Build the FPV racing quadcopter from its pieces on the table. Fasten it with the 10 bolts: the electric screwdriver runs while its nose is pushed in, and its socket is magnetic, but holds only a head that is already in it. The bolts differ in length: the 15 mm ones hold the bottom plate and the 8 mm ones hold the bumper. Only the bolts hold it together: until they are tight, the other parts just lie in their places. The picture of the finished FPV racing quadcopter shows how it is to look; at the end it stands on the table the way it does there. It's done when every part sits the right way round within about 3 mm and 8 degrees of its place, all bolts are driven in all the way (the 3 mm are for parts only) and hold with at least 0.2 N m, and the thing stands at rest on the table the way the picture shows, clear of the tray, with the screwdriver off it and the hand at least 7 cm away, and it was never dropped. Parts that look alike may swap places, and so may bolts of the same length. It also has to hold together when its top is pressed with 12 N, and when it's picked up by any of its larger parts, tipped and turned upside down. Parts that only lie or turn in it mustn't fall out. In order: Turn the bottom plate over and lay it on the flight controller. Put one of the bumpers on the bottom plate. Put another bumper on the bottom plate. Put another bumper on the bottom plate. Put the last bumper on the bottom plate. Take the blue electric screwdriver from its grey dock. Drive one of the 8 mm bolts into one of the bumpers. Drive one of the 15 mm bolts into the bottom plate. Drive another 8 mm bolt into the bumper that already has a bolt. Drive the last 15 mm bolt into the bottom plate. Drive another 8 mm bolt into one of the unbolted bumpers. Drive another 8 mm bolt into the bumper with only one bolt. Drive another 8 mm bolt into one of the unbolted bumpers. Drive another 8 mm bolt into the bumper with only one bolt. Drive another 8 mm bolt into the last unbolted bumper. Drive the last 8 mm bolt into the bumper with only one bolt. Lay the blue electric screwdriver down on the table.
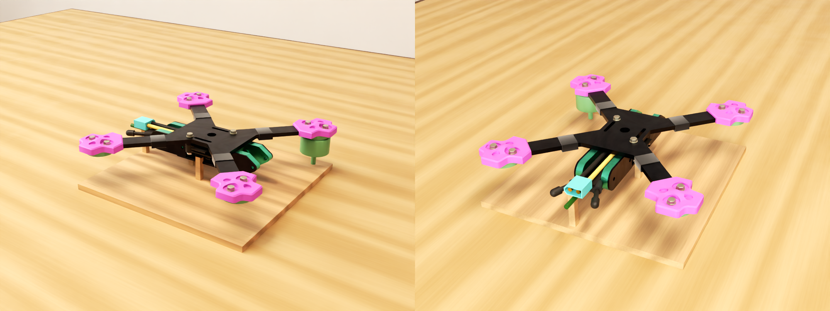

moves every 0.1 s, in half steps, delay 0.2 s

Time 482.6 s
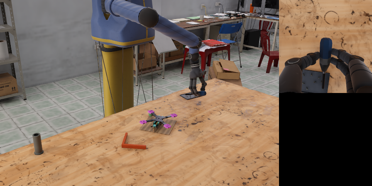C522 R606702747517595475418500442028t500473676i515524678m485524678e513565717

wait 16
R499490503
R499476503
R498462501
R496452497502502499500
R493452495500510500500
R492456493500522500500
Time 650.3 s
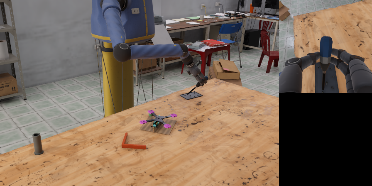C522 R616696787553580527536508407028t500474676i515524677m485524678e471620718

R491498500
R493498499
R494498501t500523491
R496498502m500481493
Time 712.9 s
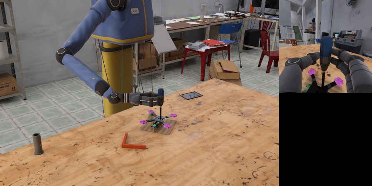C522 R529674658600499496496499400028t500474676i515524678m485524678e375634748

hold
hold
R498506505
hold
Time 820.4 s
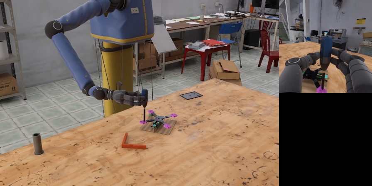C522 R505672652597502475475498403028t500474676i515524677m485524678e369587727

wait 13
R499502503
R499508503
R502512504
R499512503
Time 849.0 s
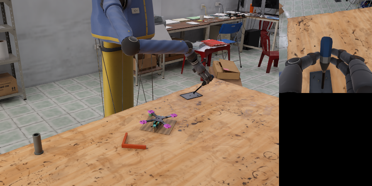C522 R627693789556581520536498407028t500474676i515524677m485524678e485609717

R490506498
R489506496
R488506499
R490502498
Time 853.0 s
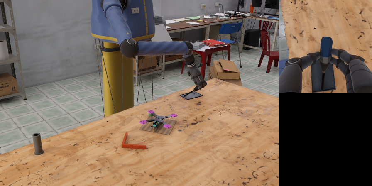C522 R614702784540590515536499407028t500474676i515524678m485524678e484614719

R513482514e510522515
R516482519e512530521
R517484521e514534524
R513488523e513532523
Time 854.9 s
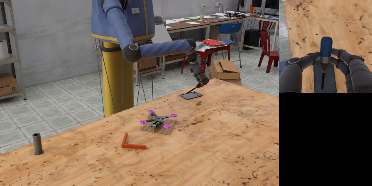C522 R619698789540590514536499407028t500474676i515524678m485524678e488623725

hold
hold
hold
hold
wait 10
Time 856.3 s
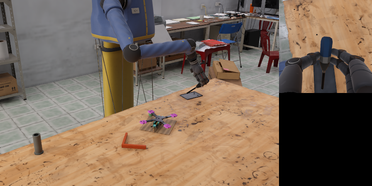C522 R619698789540590514536499407028t500474676i515524678m485524678e488623725

hold
hold
hold
hold
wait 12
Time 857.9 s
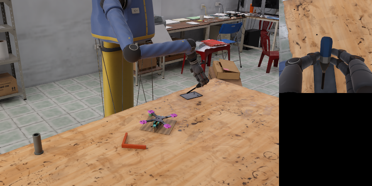C522 R619698789540590514536499407028t500474676i515524678m485524678e488623725

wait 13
Rm500482493
hold
hold
hold
hold
hold
R499488503e498510505
R499474503e496524515
R499460498e493538523
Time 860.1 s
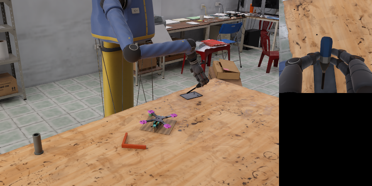C522 R619697789540590514536499407028t500474676i515524678m485524678e488624725

R498448492499500498500e492548530
R492434484500502496500e480558532
R487420473504506489500e467562534
R483412464505510487500e459564535
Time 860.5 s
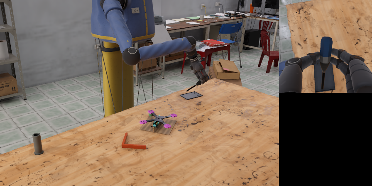C522 R618689787541590515536499407028t500474676i515524678m485524678e485633731

R478410459506510484500e458558533
R473414453504510485500e450534515
R465424441504510485500e429494477
R461436432503510483500e404462444
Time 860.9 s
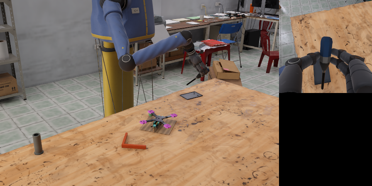C522 R615672779552584516530499405028t500474676i515524678m485524678e476644737

R456454428503508483500e390468451
R452468423506508484500
R452478419506508484500
R452488414505510482500
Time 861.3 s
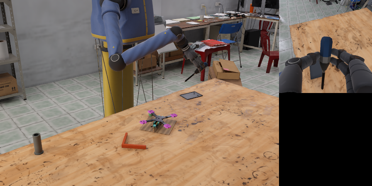C522 R606660765562577514524498403028t500474676i515524678m485524678e456639728

R452492414502510481500
R450494415503508483500e392522525
R448496414503508483500
R444500412502510481500
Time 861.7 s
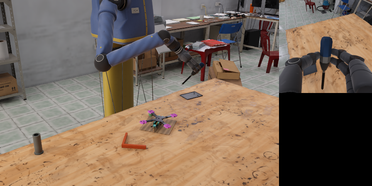C522 R595658744573568512517499401028t500474676i515524678m485524678e433641731

R447498412500510482500
R448498416500510482500
R452498419502510481500
R451500417502510481500
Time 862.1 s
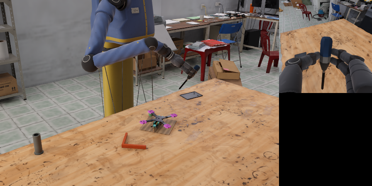C522 R584657725581558508510499401028t500474676i515524678m485524678e413642736

R450500411500510482500
R449502407499512480500
R449502409499512480500e441496524
R449500412498510483500
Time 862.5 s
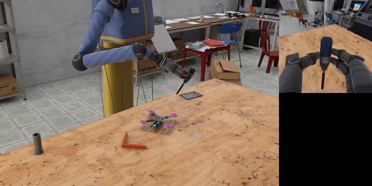C522 R575658708587548503504499400028t500474676i515524678m485524678e398642741

R451496413498510483500
R454496413498510481500
R457498414498510481500
R457500414498510483500
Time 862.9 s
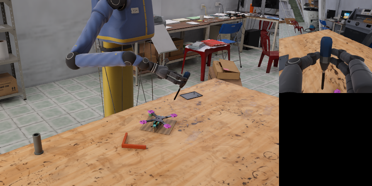C522 R565658688593536497497499400028t500474676i515524678m485524678e389641745

R454500413498512483500
R451498413498512481500
R448496416498510481500e494508512
R448494416496510482500m500482494
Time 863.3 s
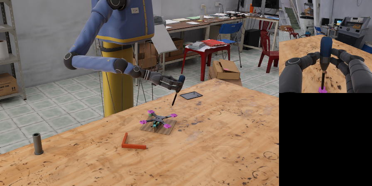C522 R553658667597522489489498401028t500474676i515524678m485524678e387643749

R449494413496512482500
R450502415497512484500
R451504417497510484500
R458506427497508484500e522508494
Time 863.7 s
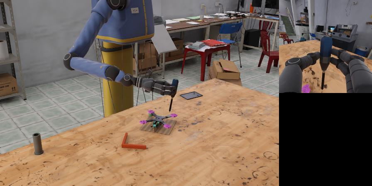C522 R544658650598511483483498402028t500474676i515524678m485524678e387645750

R474522450497508488500
R489536477497506493500
R498538496
R501528502
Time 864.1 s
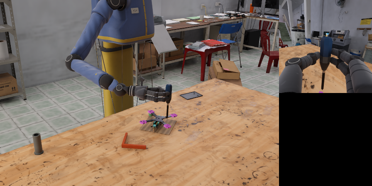C522 R536663636597500477477498403028t500474676i515524678m485524678e391647750

R502512504
hold
hold
hold
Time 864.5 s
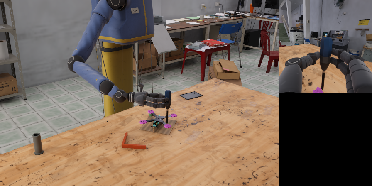C522 R536667636597500477477498403028t500474676i515524678m485524678e393649751

hold
hold
hold
hold
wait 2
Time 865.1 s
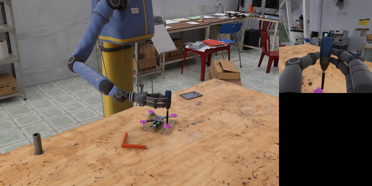C522 R536667636597500477477498403028t500474676i515524678m485524678e393649751

hold
hold
hold
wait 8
R500496504
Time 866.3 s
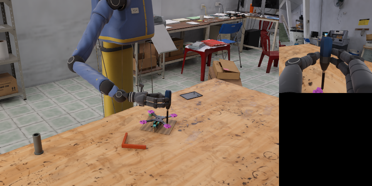C522 R536667636597500477477498403028t500474676i515524678m485524678e392649751

R502502508
R503508512
R503510510
R502508508
R501506506
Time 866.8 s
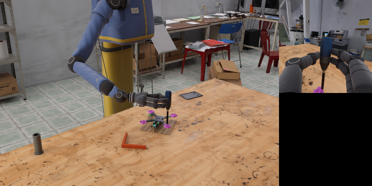C522 R537669637597500477477498403028t500474676i515524678m485524678e393650752

R501504506
hold
hold
hold
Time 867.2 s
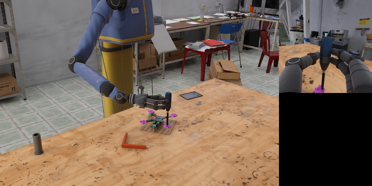C522 R537671637597500477477498403028t500474676i515524678m485524678e393650752

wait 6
R499494503
hold
R498494501
hold
R499496503
R502498504
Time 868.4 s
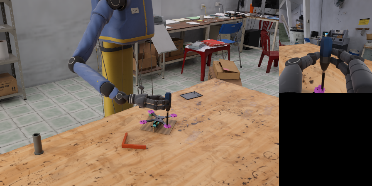C522 R536671637597500477477498403028t500474676i515524678m485524678e393650752

R502498504
hold
R499498503
hold
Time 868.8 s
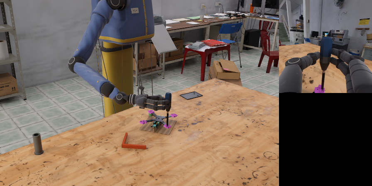C522 R537671637597500477477498403028t500474676i515524678m485524678e393650752

hold
hold
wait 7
R501500502
R501506502
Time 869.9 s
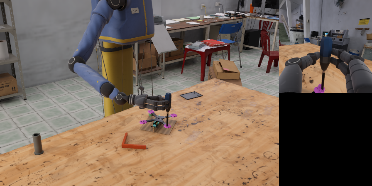C522 R537672637597500477477498403028t500474676i515524678m485524678e393651752

R500512504
R500514504m500483494
R500514504
R499506503
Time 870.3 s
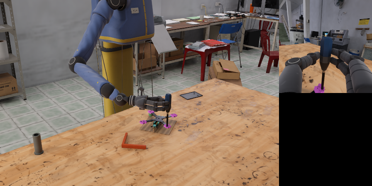C522 R537674637597499477477497403028t500474676i515524678m485524678e394651752

hold
hold
R502506504
hold
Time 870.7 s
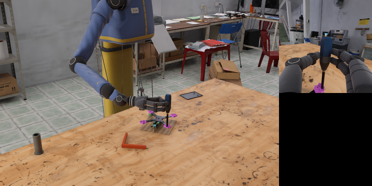C522 R536674637597499477477497403028t500474676i515524678m485524678e395651752

hold
hold
hold
hold
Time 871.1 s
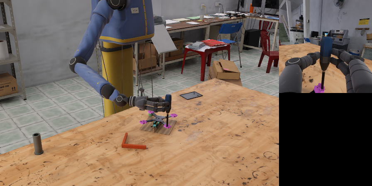C522 R537674637597499477477498403028t500474676i515524678m485524678e395651752

hold
hold
Ri500480493
hold
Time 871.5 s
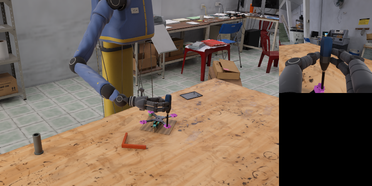C522 R537674637597499477477498403028t500474676i515524678m485524678e395651752

hold
hold
hold
R500506504
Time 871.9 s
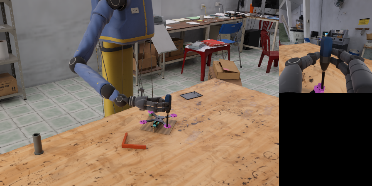C522 R537674637597499477477498403028t500474676i515524678m485524678e395651752

hold
R500504504
hold
hold
